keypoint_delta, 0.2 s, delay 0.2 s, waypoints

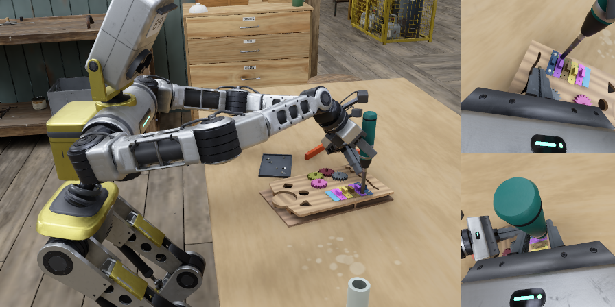R 322 528 1089, 68 71 19, 26 1 -96, 33. L 333 631 1177, 38 66 -65, -85 -1 -52, 2. Base. Camera 691, -2 43 90, 100 4 0

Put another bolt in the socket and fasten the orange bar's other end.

R499500500509500471492500532 L500513500507495498500494493 B500500500
